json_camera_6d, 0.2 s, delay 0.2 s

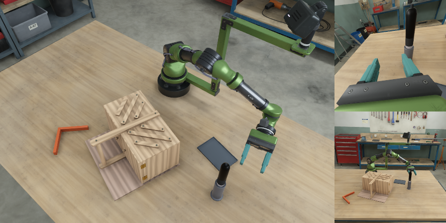R 300 189 958, -43 85 -31, -89 -34 31, 62. Camera 1745, 0 -65 -76
{"arm": {"position": [0.300, 0.189, 0.958], "rotation": [-0.154, -0.405, -0.901, -0.887, -0.344, 0.307], "gripper": 0.062}}

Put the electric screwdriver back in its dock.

{"arm": {"position": [0.345, 0.186, 0.963], "rotation": [-0.224, -0.248, -0.942, -0.889, -0.344, 0.302], "gripper": 0.094}}
